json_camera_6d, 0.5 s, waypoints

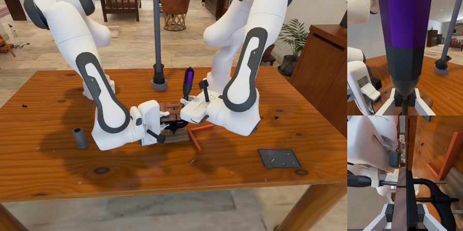R -30 15 834, 88 -28 37, -2 78 63, 34. L 48 -65 819, -83 -38 41, 56 -48 68, 11. Camera 669, 1 -78 -63
{"right": {"position": [-0.030, 0.015, 0.834], "rotation": [0.466, 0.563, -0.683, -0.015, 0.777, 0.629], "gripper": 0.034}, "left": {"position": [0.048, -0.065, 0.819], "rotation": [0.063, -0.789, -0.611, 0.559, -0.479, 0.676], "gripper": 0.011}}

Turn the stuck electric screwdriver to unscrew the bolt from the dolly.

{"right": {"position": [-0.030, 0.015, 0.834], "rotation": [0.465, 0.563, -0.683, -0.012, 0.776, 0.631], "gripper": 0.000}, "left": {"position": [0.051, -0.067, 0.821], "rotation": [0.040, -0.798, -0.601, 0.236, -0.577, 0.782], "gripper": 0.000}}
